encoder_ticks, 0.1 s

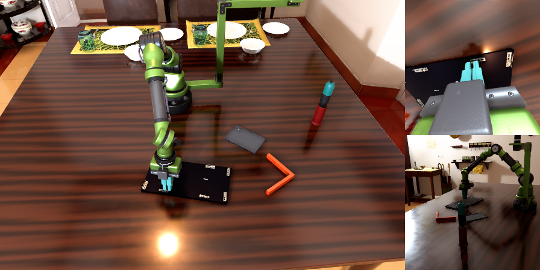R joints 13 44 15 87 -30 54 9, 508 -31 31, 10 -3 -99, -26 -97 0, 6. Camera 1111 41 865, -71 6 -70, 9 100 0
2200,2547,2220,3035,1704,2657,2148,6

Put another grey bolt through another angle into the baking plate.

2200,2550,2219,3036,1705,2654,2149,5
